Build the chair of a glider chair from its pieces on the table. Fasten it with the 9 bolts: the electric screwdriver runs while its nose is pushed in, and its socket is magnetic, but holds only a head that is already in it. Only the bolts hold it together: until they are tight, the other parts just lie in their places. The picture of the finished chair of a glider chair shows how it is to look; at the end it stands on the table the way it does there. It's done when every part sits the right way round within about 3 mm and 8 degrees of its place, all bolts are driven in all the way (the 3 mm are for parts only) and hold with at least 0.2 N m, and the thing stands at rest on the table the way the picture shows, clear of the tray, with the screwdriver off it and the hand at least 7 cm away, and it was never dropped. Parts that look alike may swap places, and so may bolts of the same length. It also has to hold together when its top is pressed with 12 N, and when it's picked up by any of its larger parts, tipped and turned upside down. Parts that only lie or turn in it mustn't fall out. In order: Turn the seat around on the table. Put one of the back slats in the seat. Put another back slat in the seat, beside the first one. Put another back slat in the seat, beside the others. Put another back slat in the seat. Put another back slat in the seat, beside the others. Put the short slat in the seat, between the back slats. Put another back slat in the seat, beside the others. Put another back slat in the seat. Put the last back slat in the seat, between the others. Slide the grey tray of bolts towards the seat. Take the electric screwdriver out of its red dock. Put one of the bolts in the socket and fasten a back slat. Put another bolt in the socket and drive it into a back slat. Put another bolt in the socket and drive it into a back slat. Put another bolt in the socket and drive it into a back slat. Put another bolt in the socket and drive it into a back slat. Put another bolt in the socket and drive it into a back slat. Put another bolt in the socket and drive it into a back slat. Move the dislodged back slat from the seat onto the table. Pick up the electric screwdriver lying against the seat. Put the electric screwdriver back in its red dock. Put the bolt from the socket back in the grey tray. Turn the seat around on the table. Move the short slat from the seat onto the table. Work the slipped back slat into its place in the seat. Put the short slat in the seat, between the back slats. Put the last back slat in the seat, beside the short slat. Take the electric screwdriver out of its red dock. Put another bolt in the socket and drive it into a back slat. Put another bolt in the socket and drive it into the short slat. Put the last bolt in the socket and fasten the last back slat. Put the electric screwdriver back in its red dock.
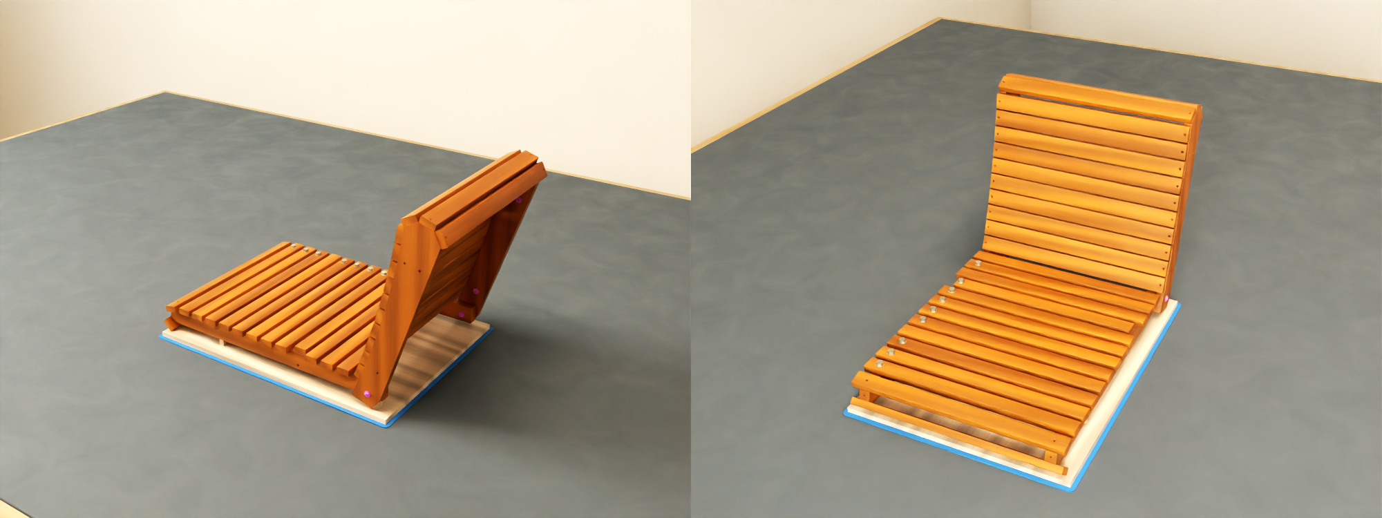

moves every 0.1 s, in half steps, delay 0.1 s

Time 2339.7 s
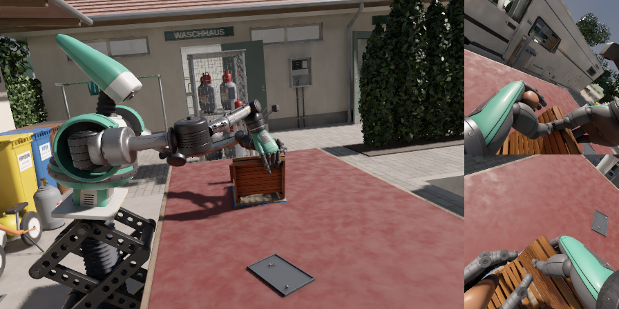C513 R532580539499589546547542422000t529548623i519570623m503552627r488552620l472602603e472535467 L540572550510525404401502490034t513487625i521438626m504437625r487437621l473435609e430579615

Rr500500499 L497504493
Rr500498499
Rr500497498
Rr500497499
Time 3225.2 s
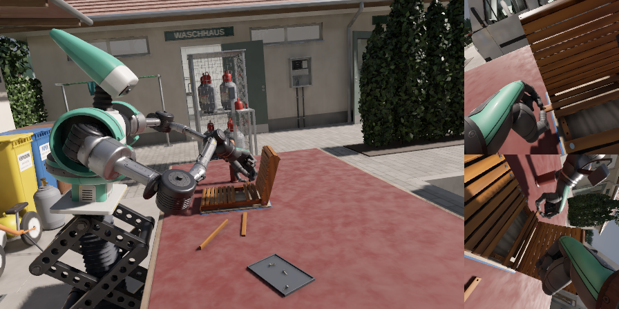C513 R514593539558578478521511597000t521544580i518546624m506543574r490540566l478538560e459569447 L511613585510594468401506486002t518466606i519443608m507455563r490457556l478458551e414542642

hold
hold
hold
hold
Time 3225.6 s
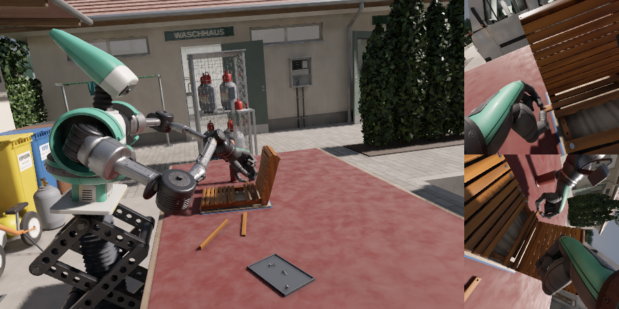C513 R514593539558578478521511597000t521544580i518546624m506543574r490540566l478538560e459569447 L511613585510594468401506486002t518466606i519443608m507455563r490457556l478458551e414542642

hold
hold
hold
hold
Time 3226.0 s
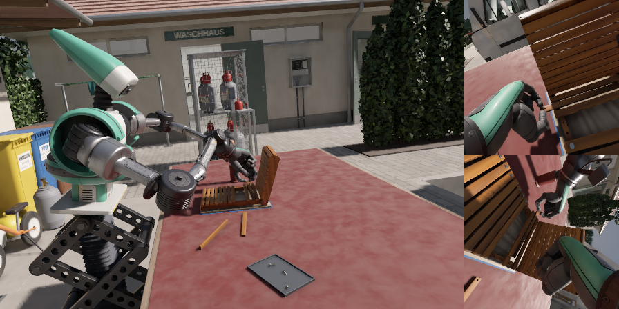C513 R514593539558578478521511597000t521544580i518546624m506543574r490540566l478538560e459569447 L511613585510594468401506486002t518466606i519443608m507455563r490457556l478458551e414542642

hold
hold
hold
hold
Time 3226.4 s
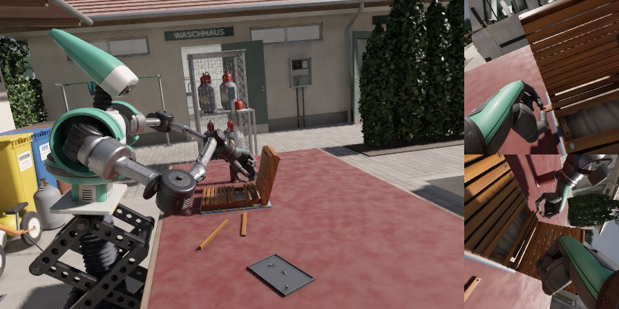C513 R514593539558578478521511597000t521544580i518546624m506543574r490540566l478538560e459569447 L511613585510594468401506486002t518466606i519443608m507455563r490457556l478458551e414542642

hold
hold
hold
hold
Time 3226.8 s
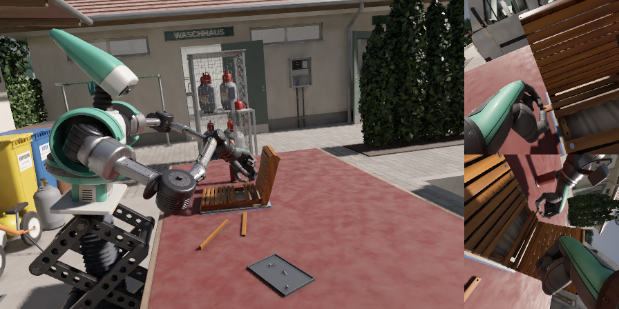C513 R514593539558578478521511597000t521544580i518546624m506543574r490540566l478538560e459569447 L511613585510594468401506486002t518466606i519443608m507455563r490457556l478458551e414542642

hold
hold
hold
hold
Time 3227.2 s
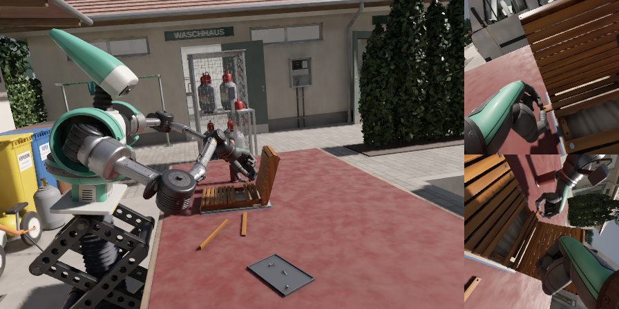C513 R514593539558578478521511597000t521544580i518546624m506543574r490540566l478538560e459569447 L511613585510594468401506486002t518466606i519443608m507455563r490457556l478458551e414542642

hold
hold
hold
hold
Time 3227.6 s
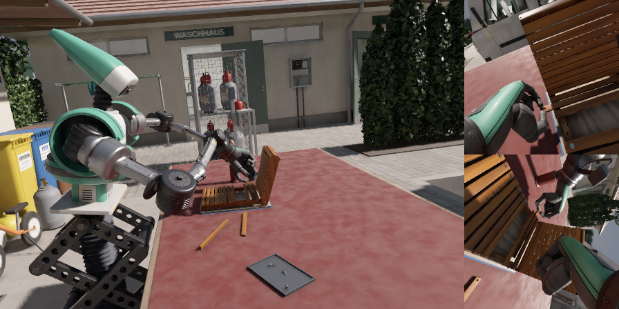C513 R514593539558578478521511597000t521544580i518546624m506543574r490540566l478538560e459569447 L511613585510594468401506486002t518466606i519443608m507455563r490457556l478458551e414542642

hold
hold
hold
hold
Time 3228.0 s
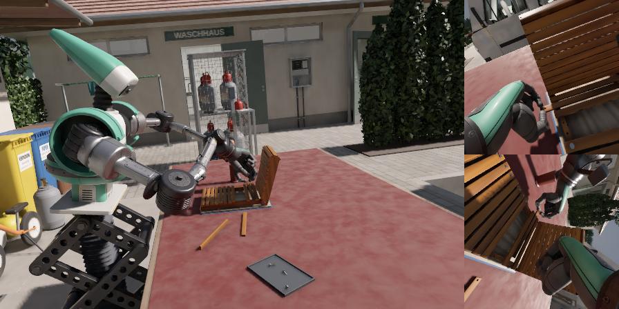C513 R514593539558578478521511597000t521544580i518546624m506543574r490540566l478538560e459569447 L511613585510594468401506486002t518466606i519443608m507455563r490457556l478458551e414542642

hold
hold
hold
hold
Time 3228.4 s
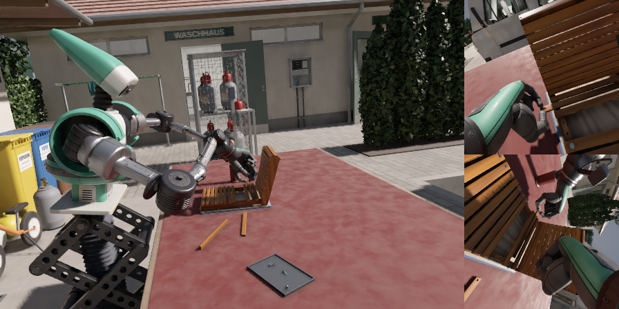C513 R514593539558578478521511597000t521544580i518546624m506543574r490540566l478538560e459569447 L511613585510594468401506486002t518466606i519443608m507455563r490457556l478458551e414542642

hold
hold
hold
hold
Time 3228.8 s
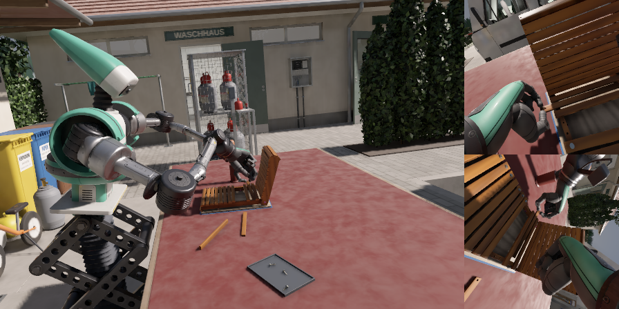C513 R514593539558578478521511597000t521544580i518546624m506543574r490540566l478538560e459569447 L511613585510594468401506486002t518466606i519443608m507455563r490457556l478458551e414542642

hold
hold
hold
hold
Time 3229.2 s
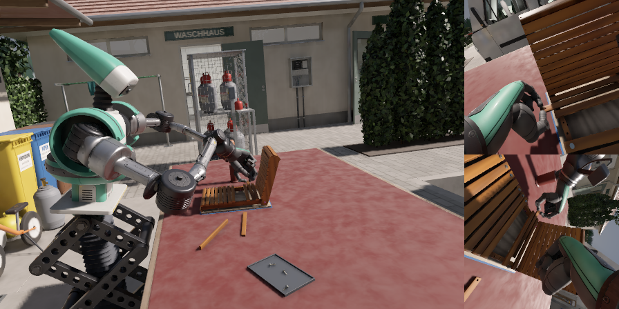C513 R514593539558578478521511597000t521544580i518546624m506543574r490540566l478538560e459569447 L511613585510594468401506486002t518466606i519443608m507455563r490457556l478458551e414542642

hold
hold
hold
hold
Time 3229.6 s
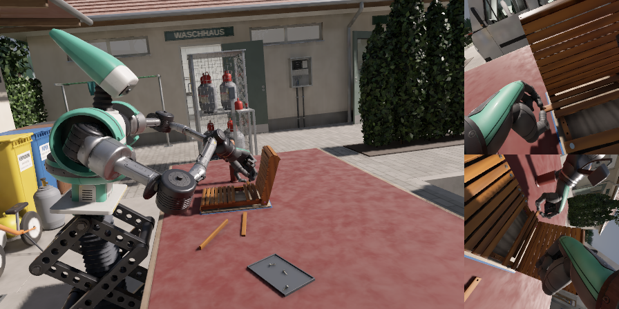C513 R514593539558578478521511597000t521544580i518546624m506543574r490540566l478538560e459569447 L511613585510594468401506486002t518466606i519443608m507455563r490457556l478458551e414542642

hold
hold
hold
hold
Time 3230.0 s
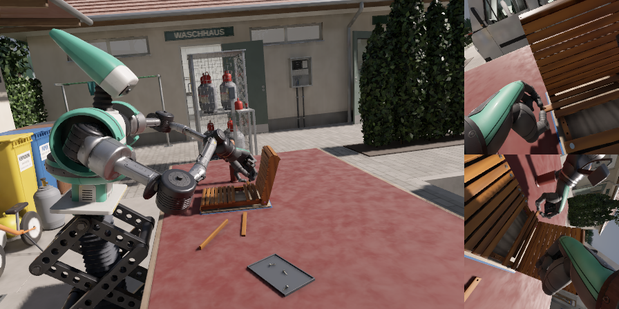C513 R514593539558578478521511597000t521544580i518546624m506543574r490540566l478538560e459569447 L511613585510594468401506486002t518466606i519443608m507455563r490457556l478458551e414542642

hold
hold
hold
hold
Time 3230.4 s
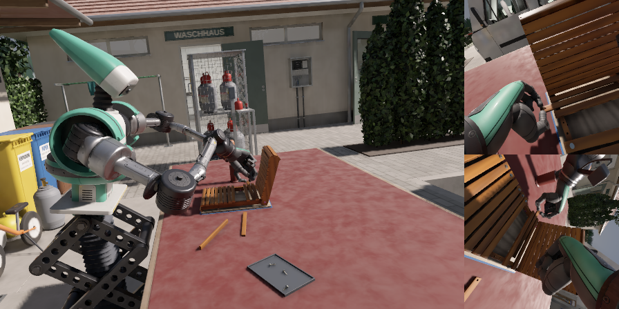C513 R514593539558578478521511597000t521544580i518546624m506543574r490540566l478538560e459569447 L511613585510594468401506486002t518466606i519443608m507455563r490457556l478458551e414542642

hold
hold
hold
hold
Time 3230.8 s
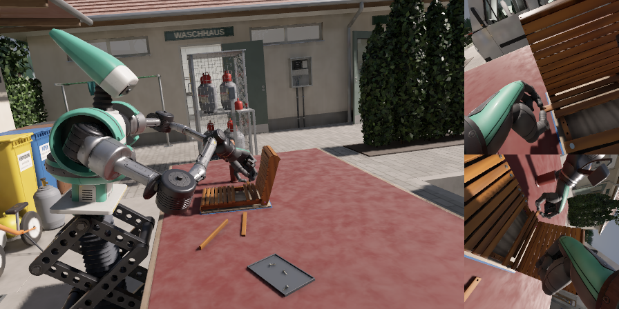C513 R514593539558578478521511597000t521544580i518546624m506543574r490540566l478538560e459569447 L511613585510594468401506486002t518466606i519443608m507455563r490457556l478458551e414542642

hold
hold
hold
hold
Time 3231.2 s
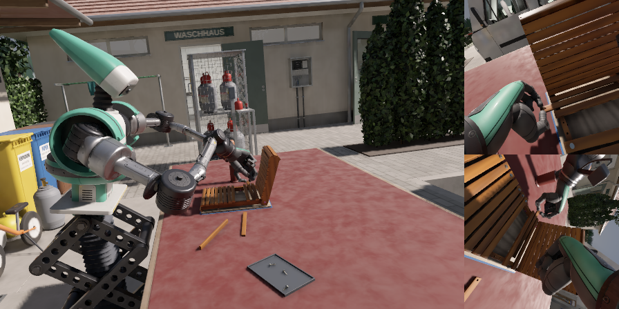C513 R514593539558578478521511597000t521544580i518546624m506543574r490540566l478538560e459569447 L511613585510594468401506486002t518466606i519443608m507455563r490457556l478458551e414542642

hold
hold
hold
hold
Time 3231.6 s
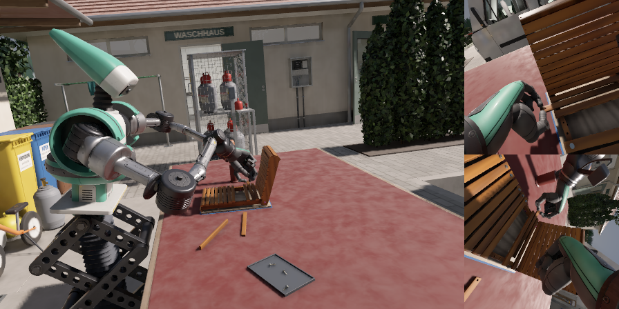C513 R514593539558578478521511597000t521544580i518546624m506543574r490540566l478538560e459569447 L511613585510594468401506486002t518466606i519443608m507455563r490457556l478458551e414542642

hold
hold
hold
hold
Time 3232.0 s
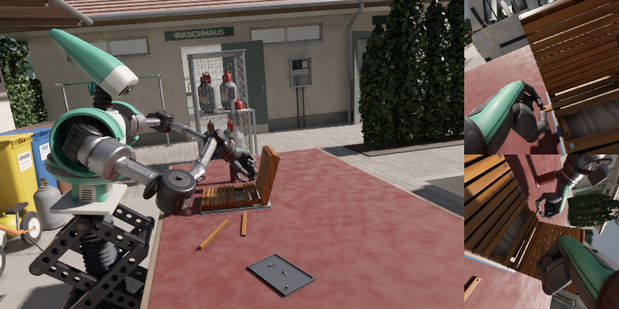C513 R514593539558578478521511597000t521544580i518546624m506543574r490540566l478538560e459569447 L511613585510594468401506486002t518466606i519443608m507455563r490457556l478458551e414542642

hold
hold
hold
hold
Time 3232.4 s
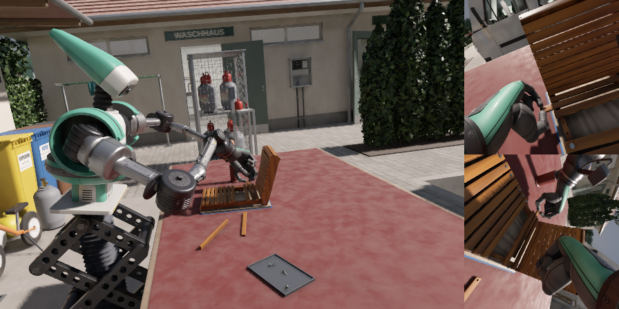C513 R514593539558578478521511597000t521544580i518546624m506543574r490540566l478538560e459569447 L511613585510594468401506486002t518466606i519443608m507455563r490457556l478458551e414542642

hold
hold
hold
hold
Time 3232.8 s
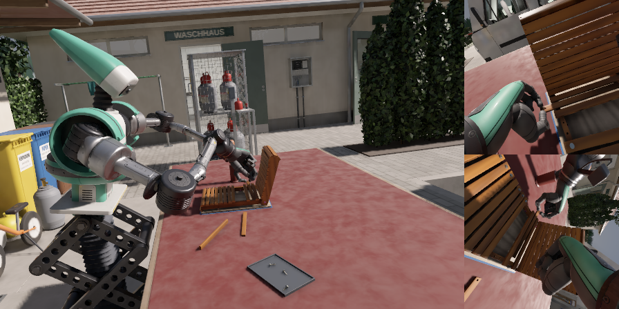C513 R514593539558578478521511597000t521544580i518546624m506543574r490540566l478538560e459569447 L511613585510594468401506486002t518466606i519443608m507455563r490457556l478458551e414542642

hold
hold
hold
hold
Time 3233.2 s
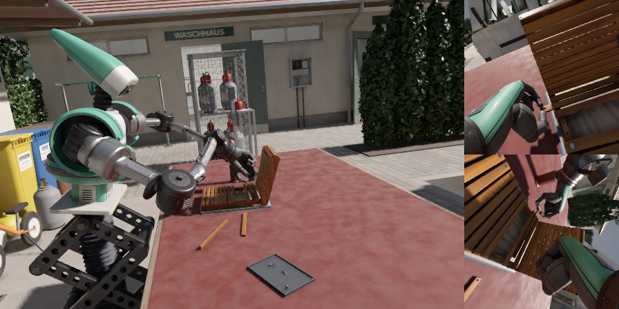C513 R514593539558578478521511597000t521544580i518546624m506543574r490540566l478538560e459569447 L511613585510594468401506486002t518466606i519443608m507455563r490457556l478458551e414542642

hold
hold
hold
hold
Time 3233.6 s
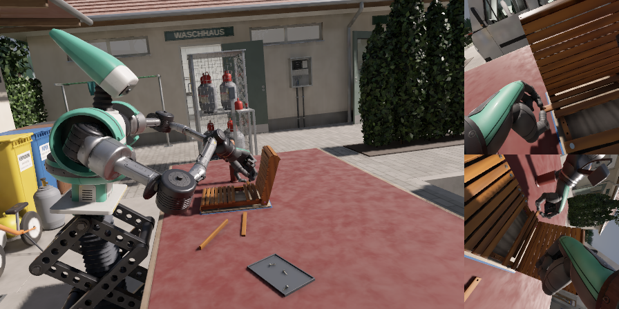C513 R514593539558578478521511597000t521544580i518546624m506543574r490540566l478538560e459569447 L511613585510594468401506486002t518466606i519443608m507455563r490457556l478458551e414542642

hold
hold
hold
hold
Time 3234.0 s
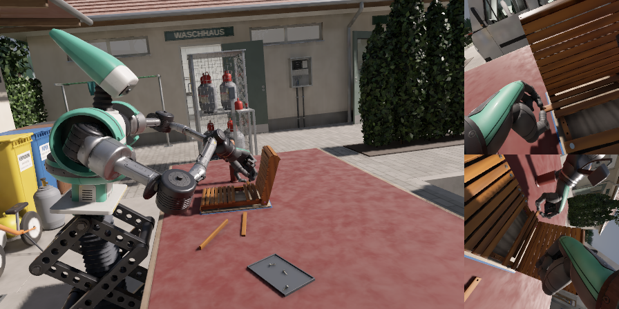C513 R514593539558578478521511597000t521544580i518546624m506543574r490540566l478538560e459569447 L511613585510594468401506486002t518466606i519443608m507455563r490457556l478458551e414542642

hold
hold
hold
hold
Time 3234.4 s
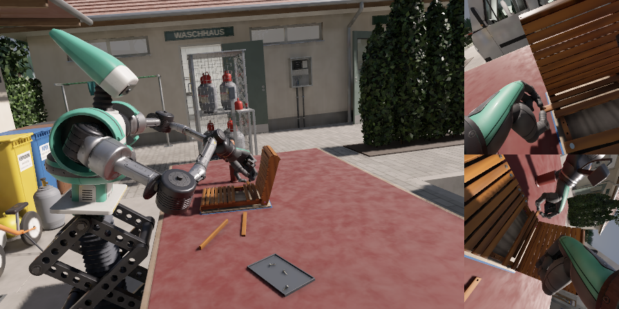C513 R514593539558578478521511597000t521544580i518546624m506543574r490540566l478538560e459569447 L511613585510594468401506486002t518466606i519443608m507455563r490457556l478458551e414542642

hold
hold
hold
hold
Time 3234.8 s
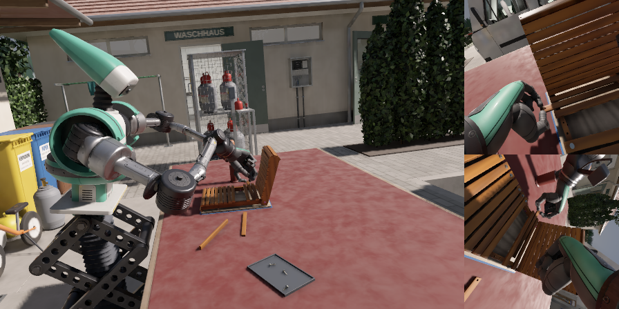C513 R514593539558578478521511597000t521544580i518546624m506543574r490540566l478538560e459569447 L511613585510594468401506486002t518466606i519443608m507455563r490457556l478458551e414542642

hold
hold
hold
hold
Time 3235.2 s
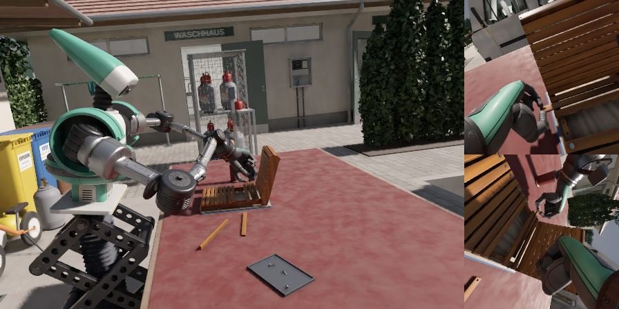C513 R514593539558578478521511597000t521544580i518546624m506543574r490540566l478538560e459569447 L511613585510594468401506486002t518466606i519443608m507455563r490457556l478458551e414542642

hold
hold
hold
hold
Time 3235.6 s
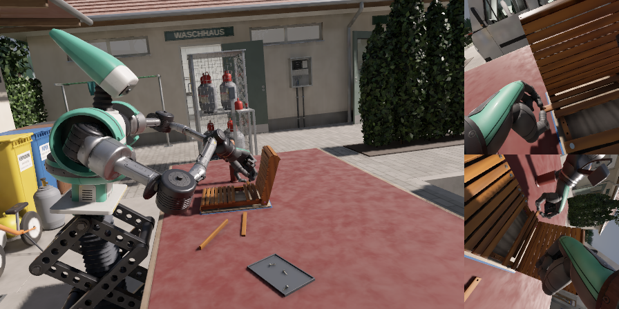C513 R514593539558578478521511597000t521544580i518546624m506543574r490540566l478538560e459569447 L511613585510594468401506486002t518466606i519443608m507455563r490457556l478458551e414542642

hold
hold
hold
hold
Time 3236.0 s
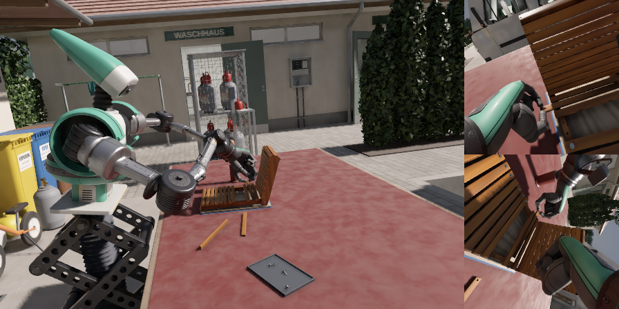C513 R514593539558578478521511597000t521544580i518546624m506543574r490540566l478538560e459569447 L511613585510594468401506486002t518466606i519443608m507455563r490457556l478458551e414542642

L500500500497502501500
L500500500497504501500
L502500501497504501500
L502502501
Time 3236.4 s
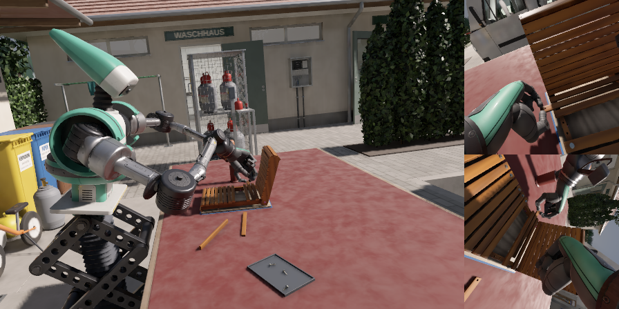C513 R514593539558578478521511597000t521544580i518546624m506543574r490540566l478538560e459569447 L511613585509594466401505487002t518466606i519443608m507455563r490457556l478458551e414542642

L500502500497500501500
L498502499496500499500
L500502500
hold
